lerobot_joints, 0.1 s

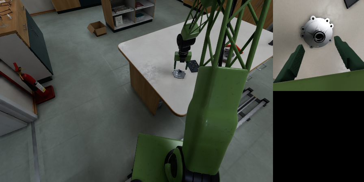R joints -2 37 119 -22 27 25, 743 -23 76, 0 -16 -99, -7 -98 16, 75. Torso joints 574. Base. Head 10 55. Camera 11 207 725, 57 10 -82, 17 -98 0
{"j1.pos": -1.6, "j2.pos": 37.3, "j3.pos": 118.7, "j4.pos": -22.2, "j5.pos": 26.6, "j6.pos": 25.3, "grip.pos": 72, "t1.pos": 574.1, "forward.pos": 0.0, "left.pos": 0.0, "turn_left.pos": 0.0, "pan.pos": 10.0, "tilt.pos": 54.9}

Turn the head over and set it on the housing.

{"j1.pos": -0.5, "j2.pos": 37.2, "j3.pos": 118.3, "j4.pos": -15.8, "j5.pos": 26.7, "j6.pos": 26.7, "grip.pos": 70, "t1.pos": 574.1, "forward.pos": 0.0, "left.pos": 0.0, "turn_left.pos": 0.0, "pan.pos": 10.0, "tilt.pos": 54.9}
